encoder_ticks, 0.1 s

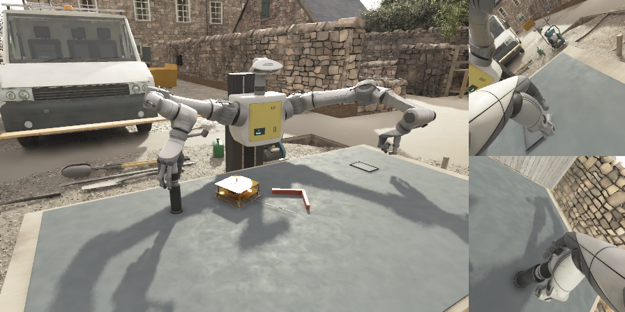R joints 68 105 -68 87 -104 73 -129, 533 -657 123, -11 -3 -99, 65 -75 -6, 58, tips 12 13 134, 25 86 135, 6 87 136, -11 44 71. L joints 96 59 -113 54 -55 112 3, 610 405 75, 0 0 -100, 100 -4 0, 2, tips 18 -38 122, 19 -64 124, 7 -47 80, -11 -44 71. Torso joints 509. Base. Camera 1468 -893 549, -84 43 -33, 46 89 -1
2820,3239,1279,3035,869,2874,580,58,12,13,134,25,86,135,6,87,136,-11,44,71,3141,2723,757,2662,1420,3322,2077,2,18,-38,122,19,-64,124,7,-47,80,-11,-44,71,509,0,0,2048

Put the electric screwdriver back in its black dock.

2833,3241,1291,3031,872,2897,568,58,12,13,134,26,86,135,6,87,136,-11,44,71,3141,2724,757,2662,1419,3321,2077,2,17,-38,122,18,-64,124,6,-47,80,-11,-44,71,509,0,0,2048
